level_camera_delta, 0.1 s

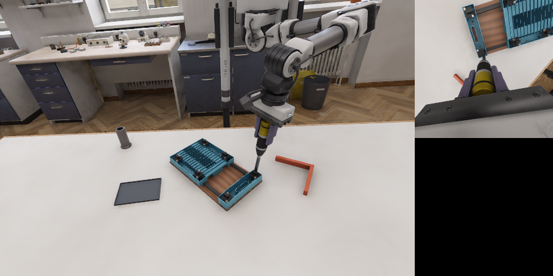R 133 389 528, -12 99 5, -61 -11 78, 33. Base. Camera 573, -5 58 81, 100 8 0

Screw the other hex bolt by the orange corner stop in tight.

R500499501500500499490 B500500500
